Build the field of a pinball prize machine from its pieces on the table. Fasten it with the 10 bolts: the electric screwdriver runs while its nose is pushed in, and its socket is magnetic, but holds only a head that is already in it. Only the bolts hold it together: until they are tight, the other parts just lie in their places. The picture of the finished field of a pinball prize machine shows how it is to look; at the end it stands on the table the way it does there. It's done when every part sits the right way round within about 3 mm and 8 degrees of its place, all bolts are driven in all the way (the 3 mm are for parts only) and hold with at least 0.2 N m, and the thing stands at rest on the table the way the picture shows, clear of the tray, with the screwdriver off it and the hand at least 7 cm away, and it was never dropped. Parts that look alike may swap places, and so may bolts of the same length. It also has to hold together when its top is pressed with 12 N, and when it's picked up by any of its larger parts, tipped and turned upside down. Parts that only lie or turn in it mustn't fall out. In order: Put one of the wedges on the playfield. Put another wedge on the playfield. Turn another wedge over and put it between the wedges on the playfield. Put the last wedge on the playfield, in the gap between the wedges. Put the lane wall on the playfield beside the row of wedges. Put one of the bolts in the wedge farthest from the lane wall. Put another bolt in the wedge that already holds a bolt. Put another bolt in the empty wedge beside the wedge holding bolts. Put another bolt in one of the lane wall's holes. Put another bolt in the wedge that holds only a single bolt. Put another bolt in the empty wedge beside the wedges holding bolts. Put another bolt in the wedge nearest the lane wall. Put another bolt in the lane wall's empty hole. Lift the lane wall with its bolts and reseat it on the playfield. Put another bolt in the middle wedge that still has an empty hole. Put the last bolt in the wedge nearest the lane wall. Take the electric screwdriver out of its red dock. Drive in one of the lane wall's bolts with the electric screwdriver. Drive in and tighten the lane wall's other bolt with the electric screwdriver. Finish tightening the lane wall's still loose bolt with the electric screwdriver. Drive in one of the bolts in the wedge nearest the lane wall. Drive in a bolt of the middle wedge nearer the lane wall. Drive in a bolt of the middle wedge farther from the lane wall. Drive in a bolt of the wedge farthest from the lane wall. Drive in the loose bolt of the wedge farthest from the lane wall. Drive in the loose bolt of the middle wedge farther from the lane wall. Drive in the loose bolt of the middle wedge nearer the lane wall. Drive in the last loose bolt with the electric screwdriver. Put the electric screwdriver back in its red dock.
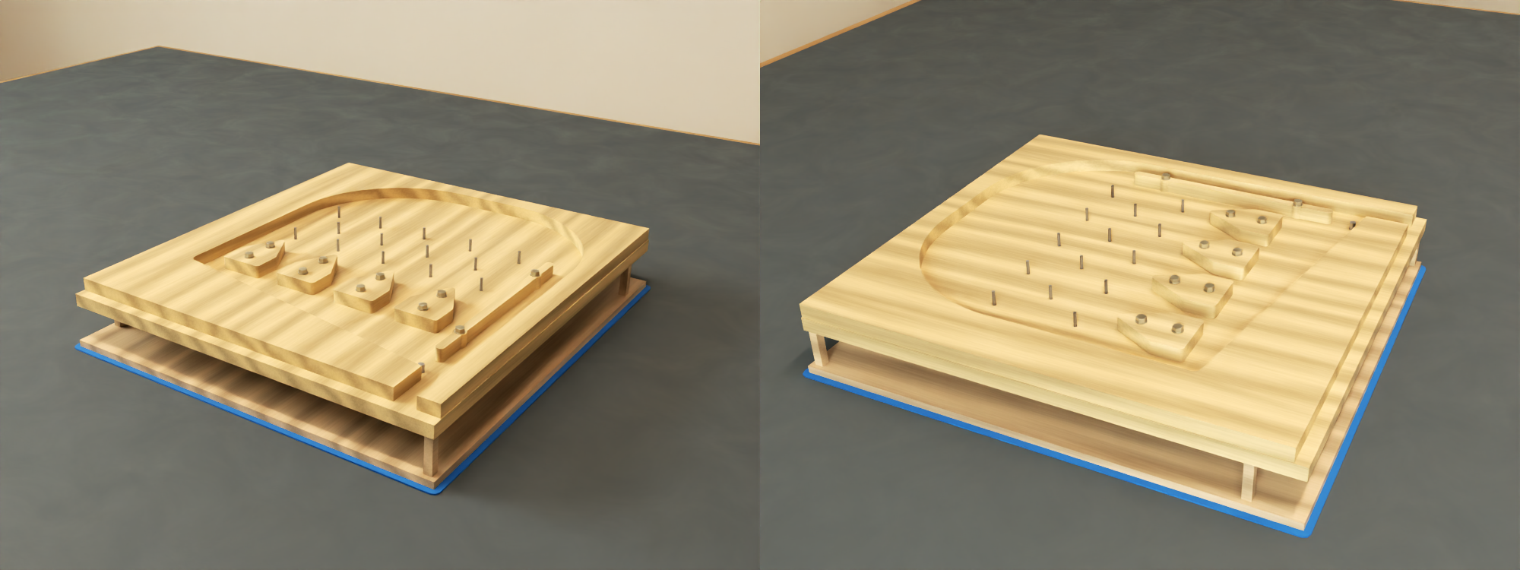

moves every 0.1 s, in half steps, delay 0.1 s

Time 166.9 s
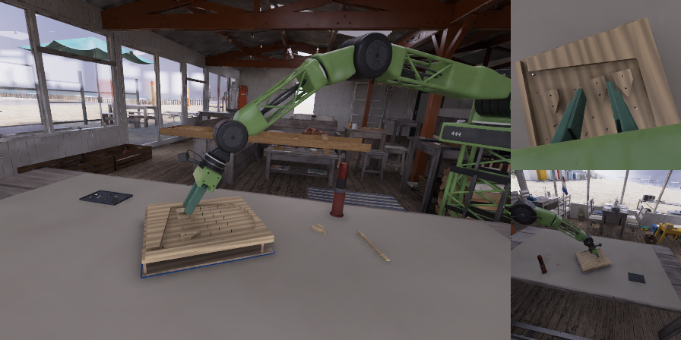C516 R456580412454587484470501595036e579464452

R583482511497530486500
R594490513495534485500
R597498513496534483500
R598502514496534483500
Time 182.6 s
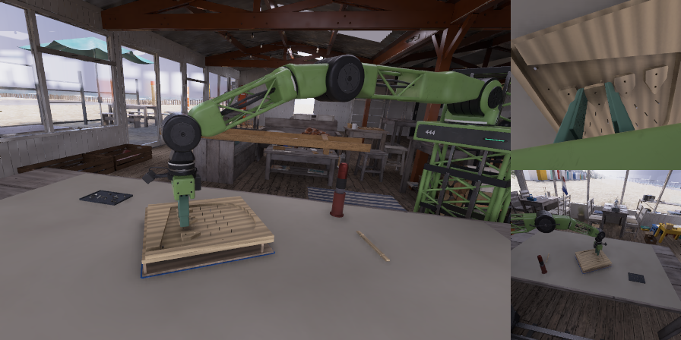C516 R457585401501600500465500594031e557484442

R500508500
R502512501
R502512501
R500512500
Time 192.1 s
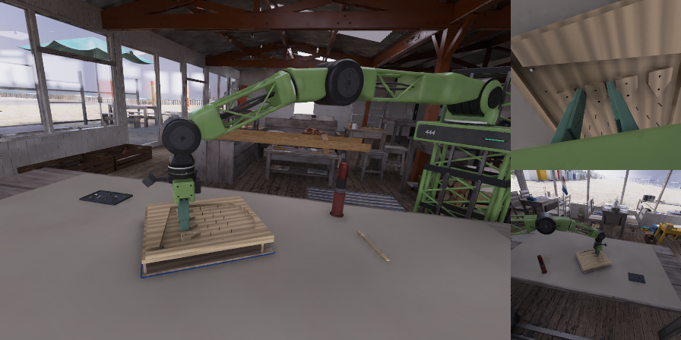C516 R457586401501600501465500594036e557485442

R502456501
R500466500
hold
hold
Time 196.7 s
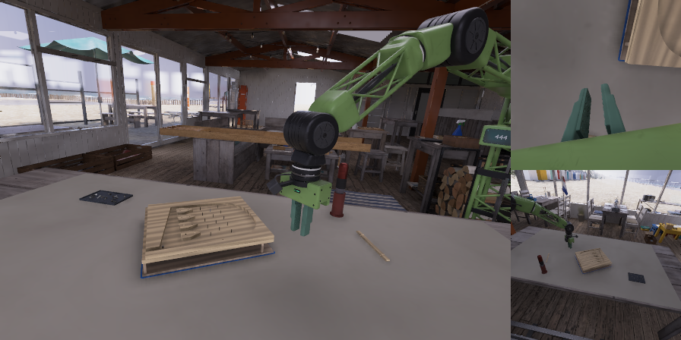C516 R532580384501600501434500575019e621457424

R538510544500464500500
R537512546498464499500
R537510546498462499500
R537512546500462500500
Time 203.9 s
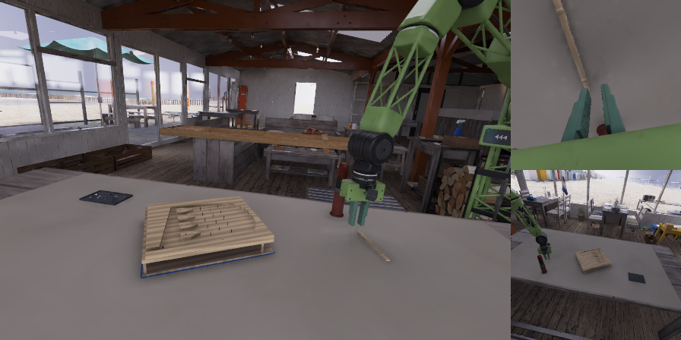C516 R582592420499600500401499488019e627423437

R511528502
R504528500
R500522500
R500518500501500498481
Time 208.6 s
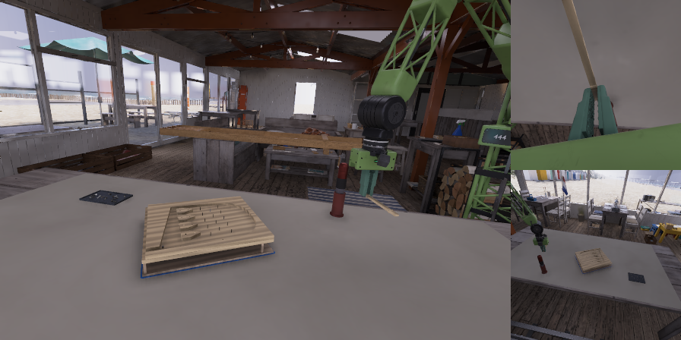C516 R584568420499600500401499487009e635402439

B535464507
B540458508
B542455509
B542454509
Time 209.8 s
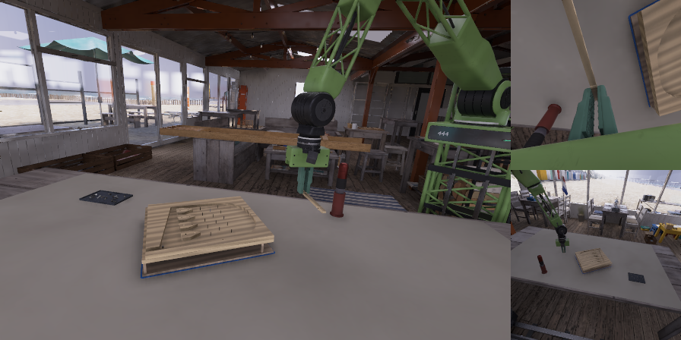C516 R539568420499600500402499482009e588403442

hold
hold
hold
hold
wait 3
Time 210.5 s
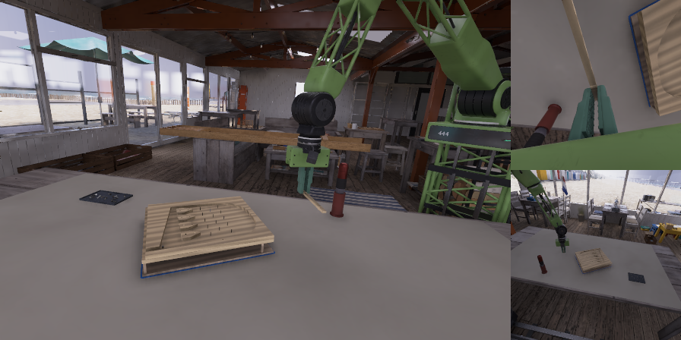C516 R539568420499600500402499482009e588402442

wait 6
R498498499501502503500
R495498497503506507500
R493496493507510512500
R491498492510514514500
R488498490511516519500
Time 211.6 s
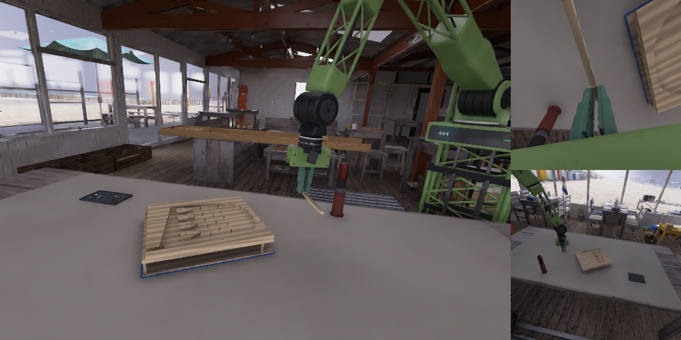C516 R538568419495600502401495486009e589402441

R484500487514512523500
R484502485518510524500
R483504486519514526500
R481504485516524527500
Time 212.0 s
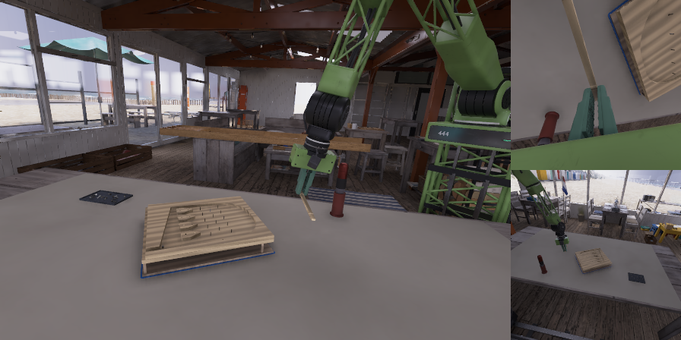C516 R536568417482597513402482494009e593403433

R481504485511536531500
R482504484513536532500
R483506486515530529500
R483506486516526527500
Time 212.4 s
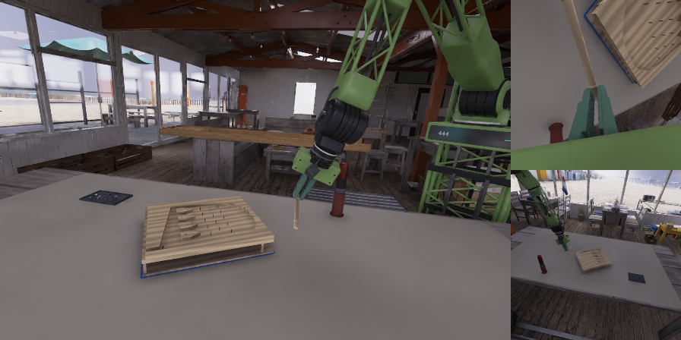C516 R532569414467590528408463512009e595408423

R483506486516524527500
R485506486516522527500
R485508486516522527500
R484508487516524527500
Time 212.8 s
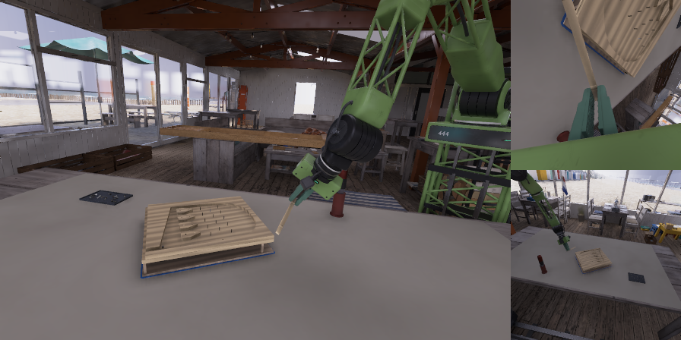C516 R528571411457579544420444523009e597416413

R484508487516524527500
R485508486516524527500
R485508486516524527500
R485510486516522527500
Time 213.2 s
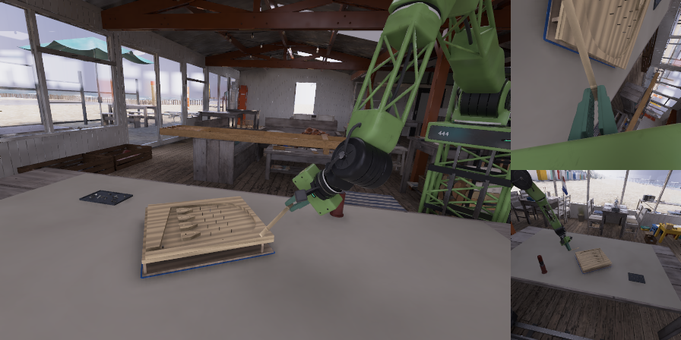C516 R525572408453565560438427529009e597429404

R487510487516522527500
R487510487516524527500
R485512486517524525500
R488514485517522525500
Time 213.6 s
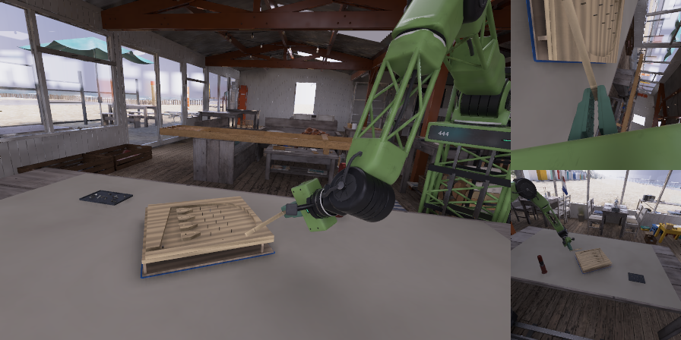C516 R522574406453548574458414529009e597444397

R488514485516522527500
R489514488514522526500
R488516490512520522500
R489516491511516517500
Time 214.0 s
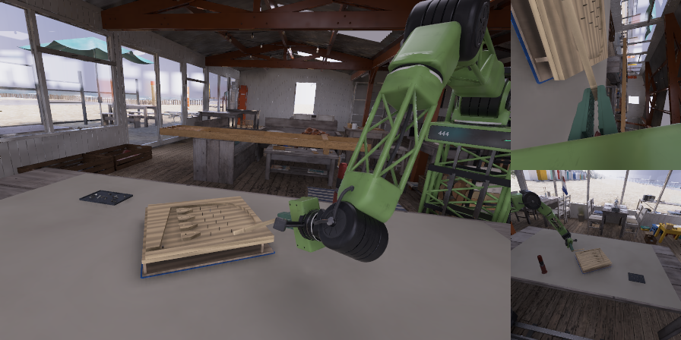C516 R519577402460531586480405525009e596463392

R493514493510512514500
R496510495506508509500
R498504499502502504500
hold
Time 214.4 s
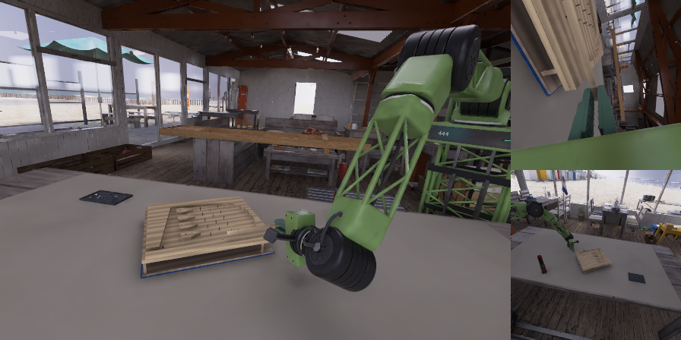C516 R518580401466521592492402520009e595477391

hold
hold
hold
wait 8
R500506500
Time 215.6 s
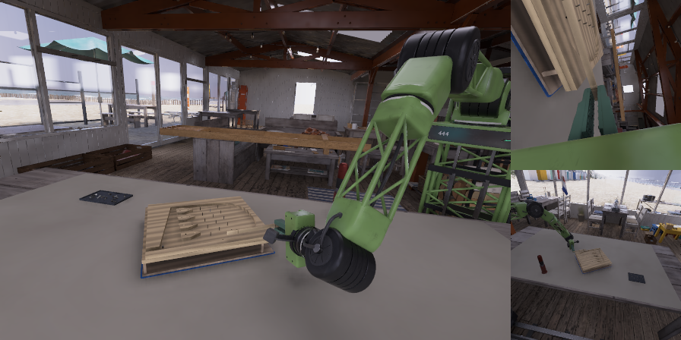C516 R517580401466521591492402520009e595477391

R500510500502500501500
R500514500
R500514500
R500514500
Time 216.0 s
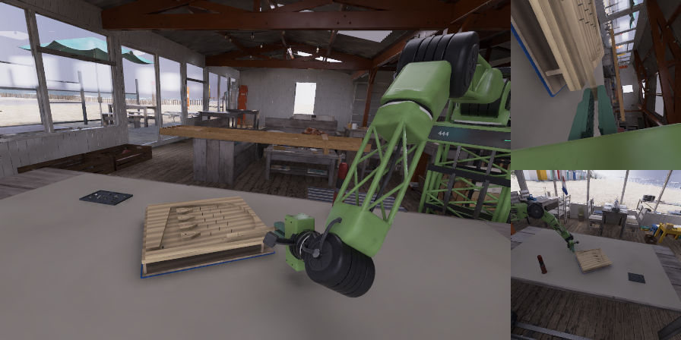C516 R517582401466520592492402519009e595479391

R500510500
hold
hold
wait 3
R500500500500500500514
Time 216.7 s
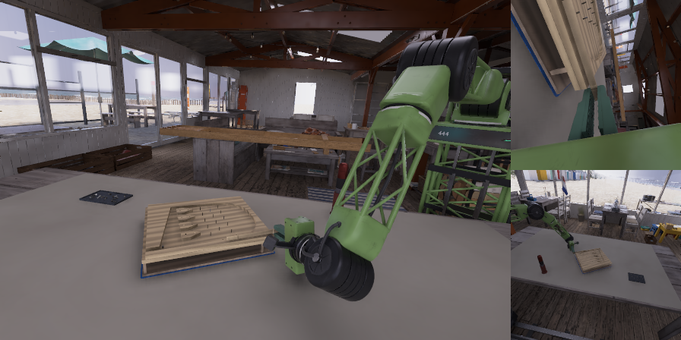C516 R517584401465520592493402519009e595481391

R500500500500500500509
hold
hold
hold
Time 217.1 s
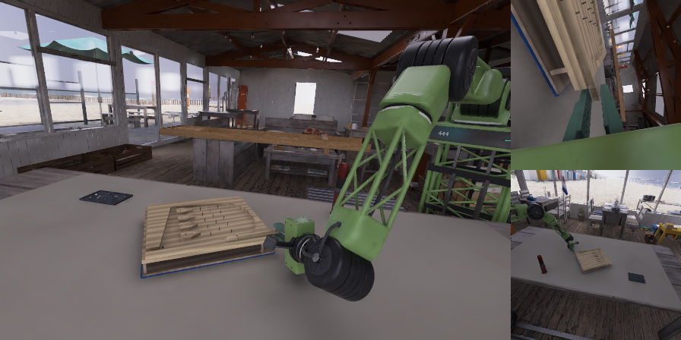C516 R517584401465520592493402519018e595481391

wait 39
R501500498
R502500494
R505500489
R506500483
R508496477498500499500
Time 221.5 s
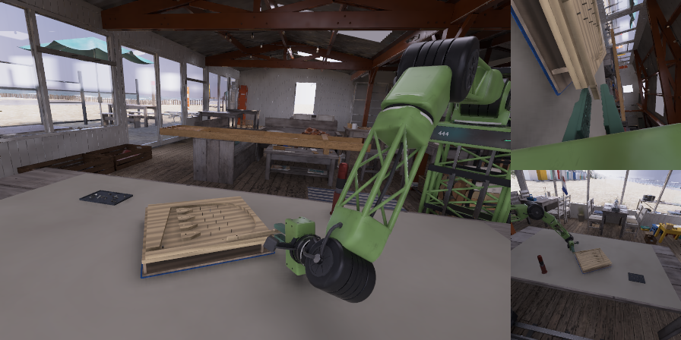C516 R518584400465520592493402519018e596482390

R508488477496500500500
R505478477489500498500
R501472484484500495500
R499468490479500491493
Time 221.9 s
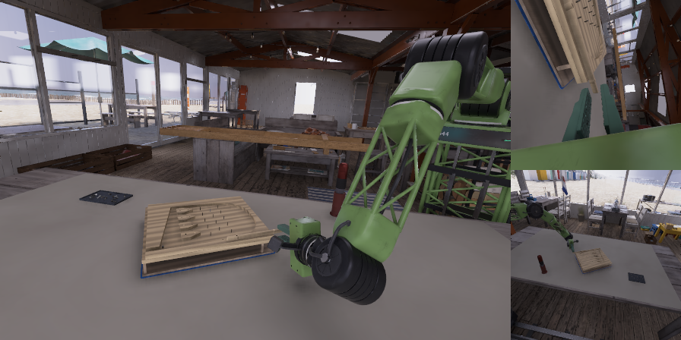C516 R519581395466524591492403523018e598478388

R495464497473500490500
R491466499467502488500
R490474501465502487500
R490480501464500486500
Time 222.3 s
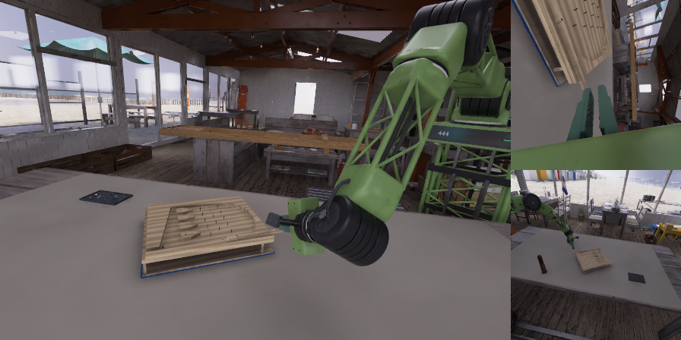C516 R518574394468543585485410540010e597461391

R490482501464500486500
R490484501464500486500
R490492501464500486500
R490494501464500486500
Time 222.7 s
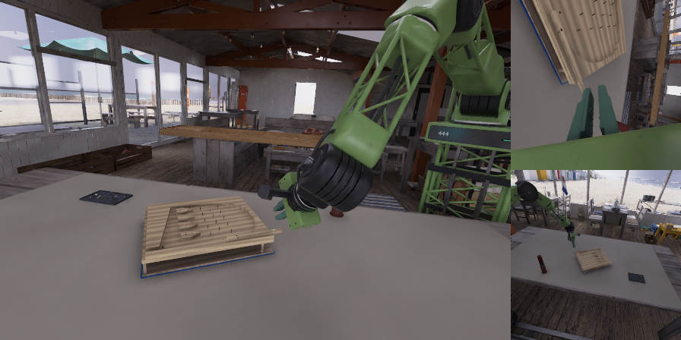C516 R516570394473566571477424561011e595445399

R490494501464500486500
R491496499465500487500
R493500500465500487500
R489502498464500486500
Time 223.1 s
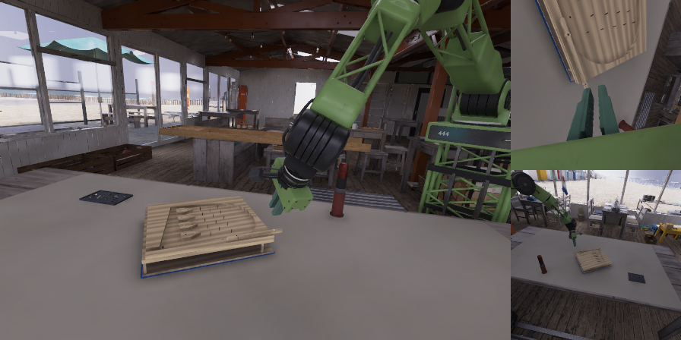C516 R515569393480583552471445578011e592433408

R490504501464500486500
R490510501464500486500
R491514499464500486500
R491522499465500487500
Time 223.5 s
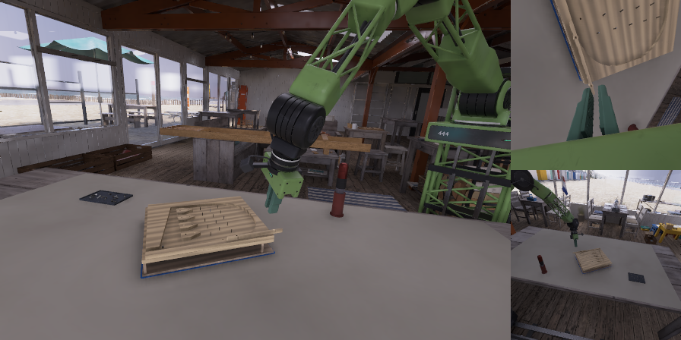C516 R512570393489595529466469589011e588427418

R493528500469500489500
R494530501473500490500
R496530500479500491500
R497526501485500493500
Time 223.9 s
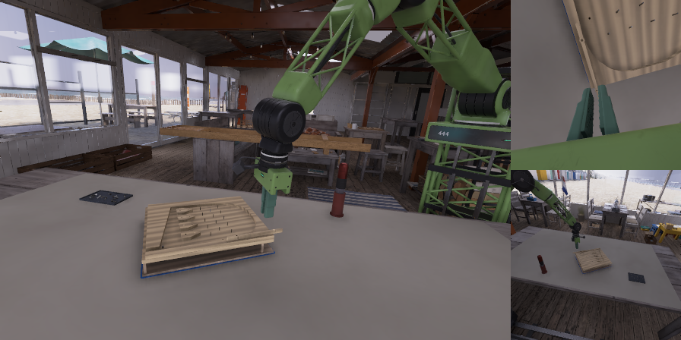C516 R511575393497600507465492593011e583428427

R498516499
hold
hold
hold
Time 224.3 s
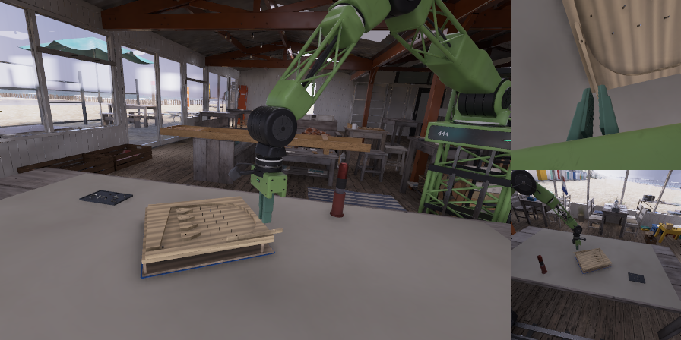C516 R510578393500600501465499594011e580431429

hold
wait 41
R500506500
R503516499
R503526499
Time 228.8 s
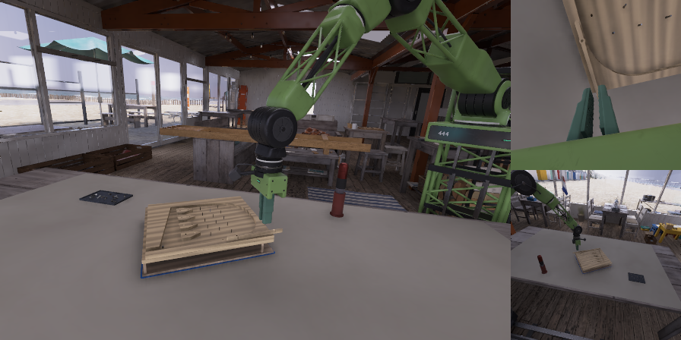C516 R510579393500600501465499594011e580431429

R503530499
R500530500499500502500
R500524500
R500516500
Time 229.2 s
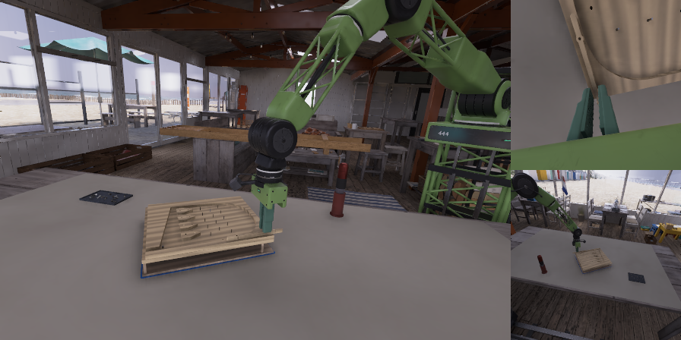C516 R511585393499600500465500594011e579435428

R501512498500500500489
R500508500
R500504500
hold
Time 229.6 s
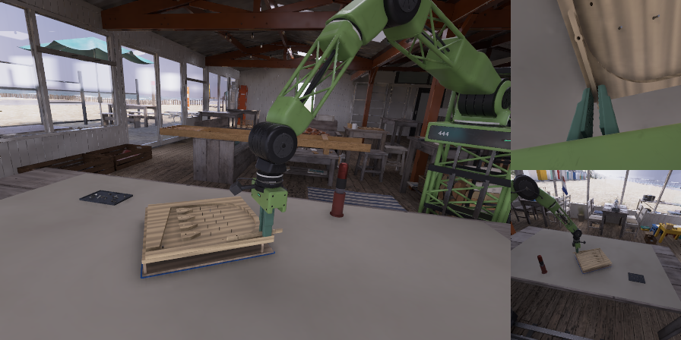C516 R511588393499600500465500594011e579437428

hold
hold
hold
hold
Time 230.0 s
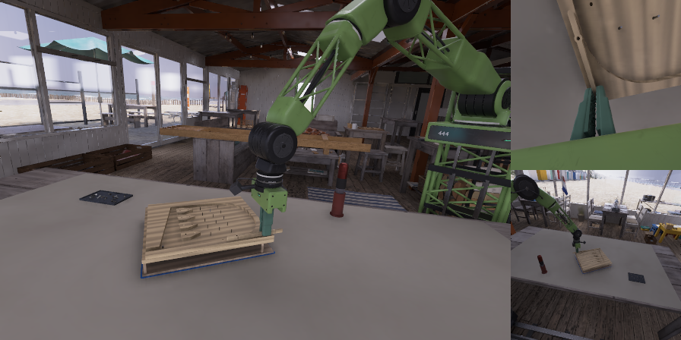C516 R511588393499600500465500594005e579437428

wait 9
R500496500
R500490500
R498482499
R494474498
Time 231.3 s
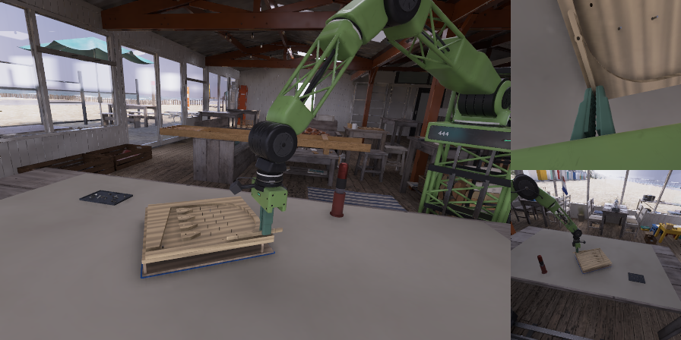C516 R511587393499600500465500594005e579436428

R486468496
R471468493
R454476489
R440488485
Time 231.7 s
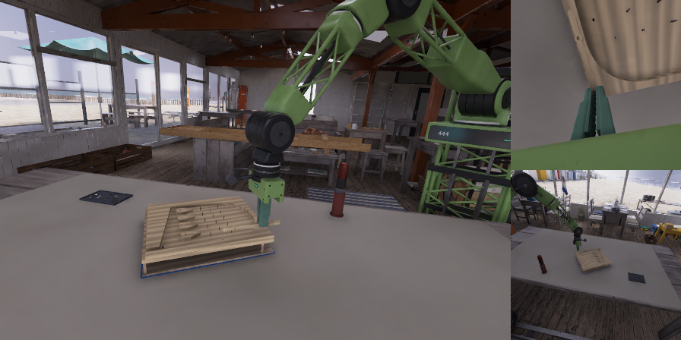C516 R508581392499600500465500594005e579434429

R428500482
R420512484
R419520486
R428524489
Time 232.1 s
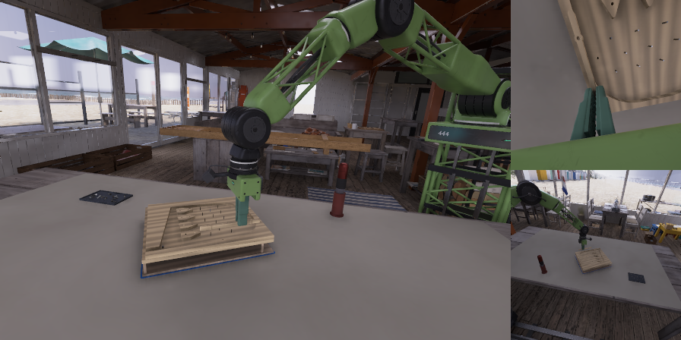C516 R493580388500600501465499594005e575446430

R442524491499502502500
R454524494
R469520497
hold
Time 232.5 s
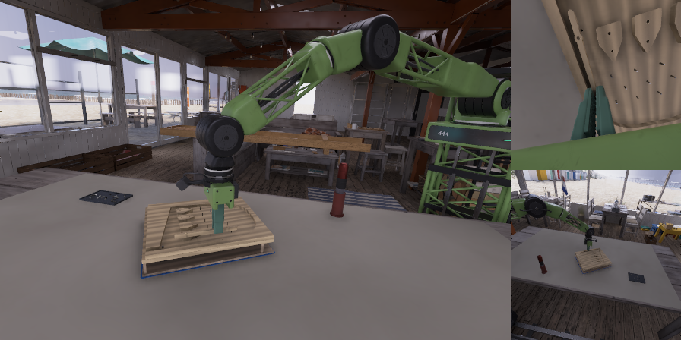C516 R480585387500600500466500594005e571464430

R497502498
hold
hold
hold
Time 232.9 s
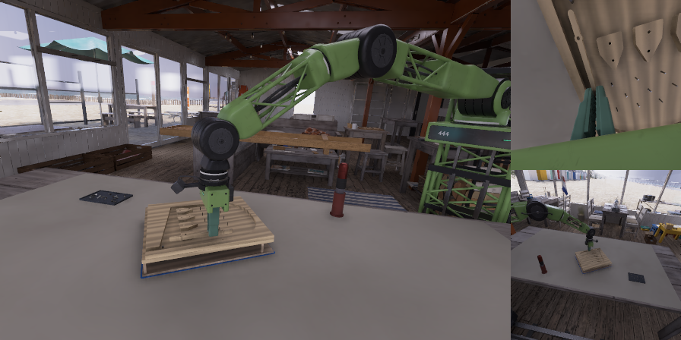C516 R478586386499600500466500594005e571468430

hold
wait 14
R500504500
R502510501500498500500
R502512501
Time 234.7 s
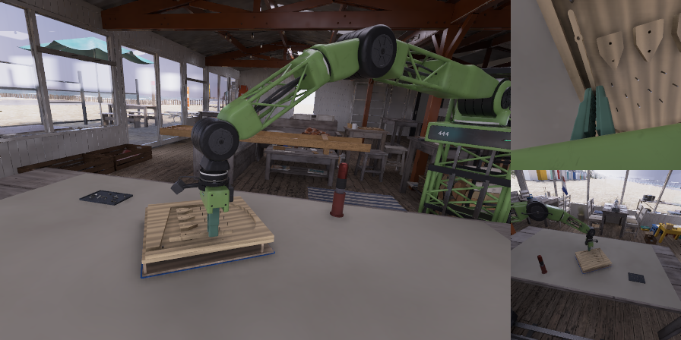C516 R478586386499600500466500594005e571468430

R500512500
R500510500
R500510500
R500506500
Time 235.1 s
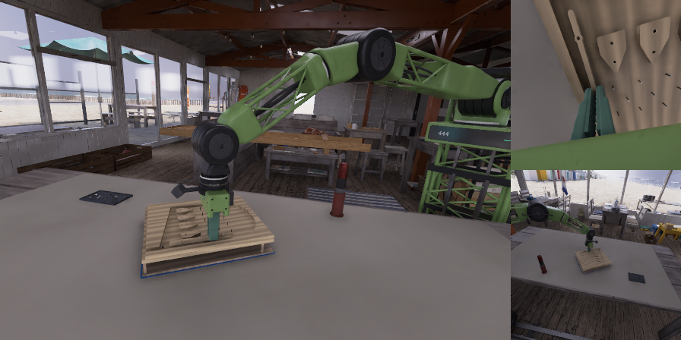C516 R478589386499600500465500594005e570470430

R500506500
hold
hold
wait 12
R500500500500500500514
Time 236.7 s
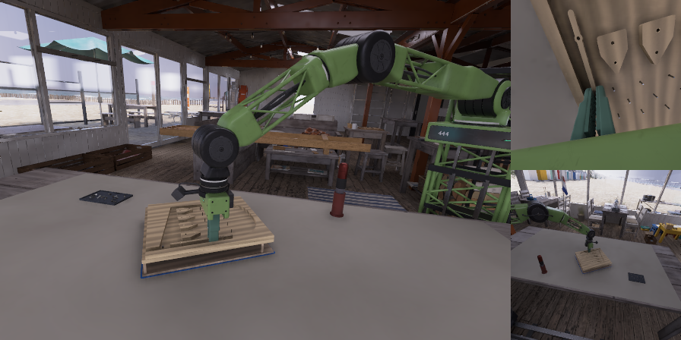C516 R479590386499600500465500594005e570471430

R500500500500500500505
hold
hold
hold
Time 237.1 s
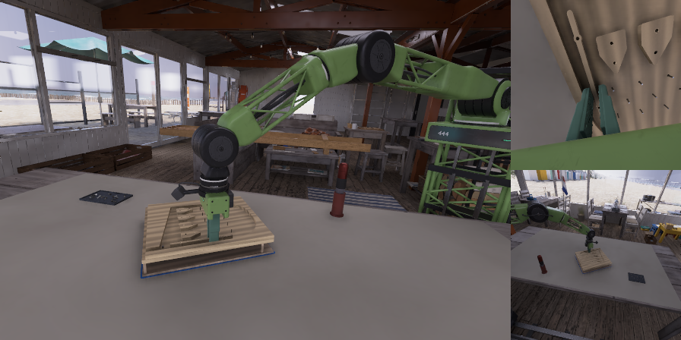C516 R478590386499600500465500594011e570471430

hold
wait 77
R500496500
R500486500
R500472500
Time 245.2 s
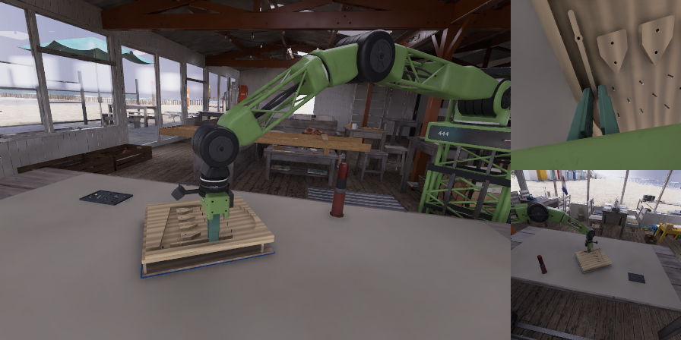C516 R478589386499600500465500594011e570471430

R500460500
R500454500
R500454500
R500466500
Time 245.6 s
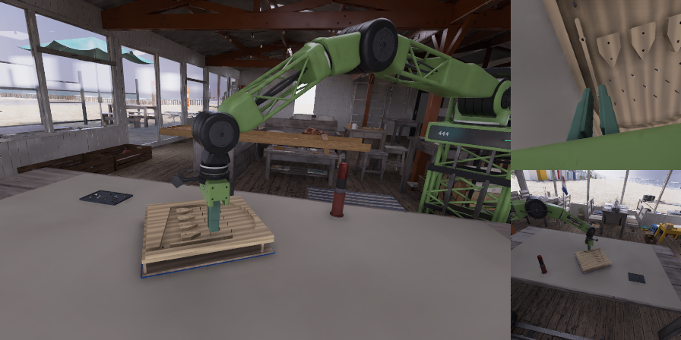C516 R478581386499600500465500594011e571464431

R500486500
hold
hold
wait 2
B502498499
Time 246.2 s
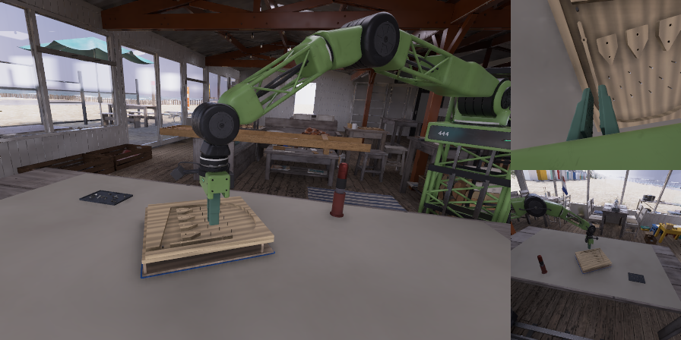C516 R478578386499600500465500594011e571461431

B506493495
B513485490
B521477484
B528469480
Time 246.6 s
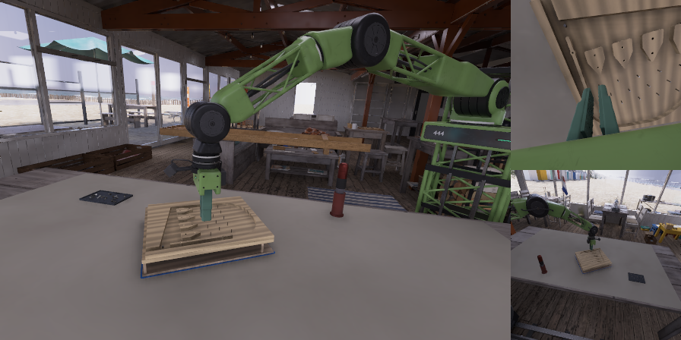C516 R471578393499600500467499594011e567461434

B533463476
B539459472
B544456469
B547453467
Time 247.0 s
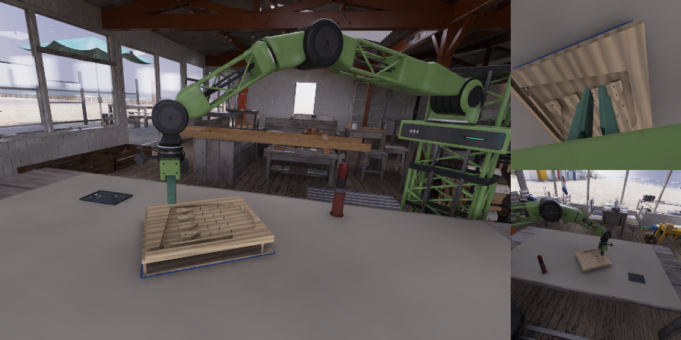C516 R441578417499600500474500597011e542461450

B550453466
B551455466
B551457468
B549461469
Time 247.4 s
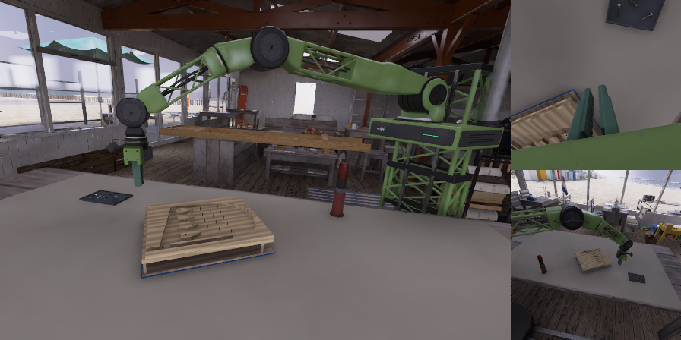C516 R404578451499600500483500599011e508461474

B546465471
B541470474
B535476479
B528482484
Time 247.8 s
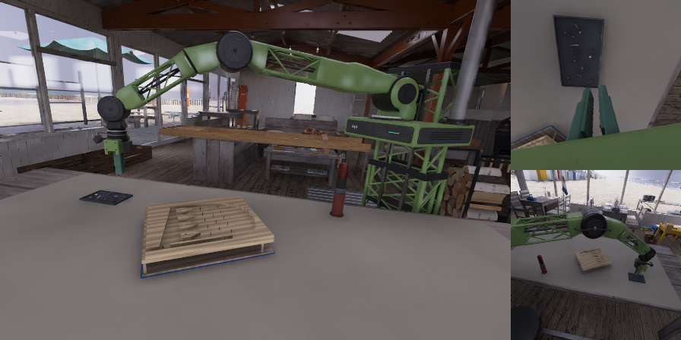C516 R375578480499600500492500600011e479461495

B520487489
B510493493
hold
R503498499502500501500
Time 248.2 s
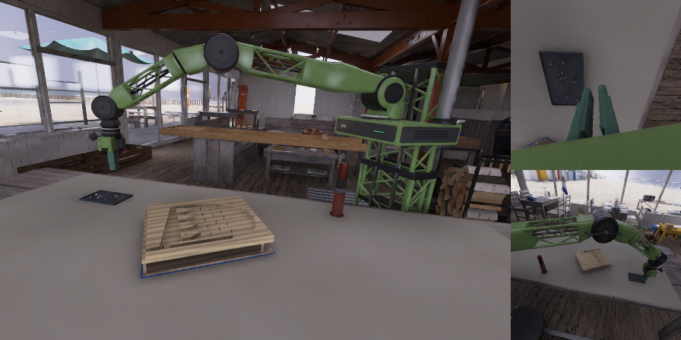C516 R366578490499600500495500600011e468461504

hold
hold
hold
hold
